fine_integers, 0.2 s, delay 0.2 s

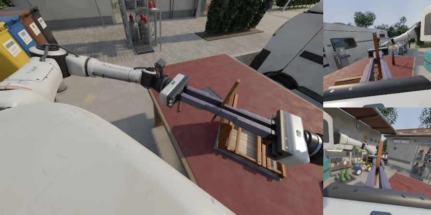R 399 5 288, -2 100 0, 100 2 0, 12. L 404 30 288, 3 -100 0, -100 -3 0, 23. Base. Head 35 50. Camera 133 44 539, 53 37 -77, 57 -82 0
39876,543,28814,-11924,-12181,-11891,1238,40363,2969,28813,12372,-11919,12297,2342,0,0,0,6090,8744

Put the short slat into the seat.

40057,774,28842,-11994,-12155,-11951,875,39989,2486,28813,12246,-11990,12180,2723,0,1,-1,6085,8744
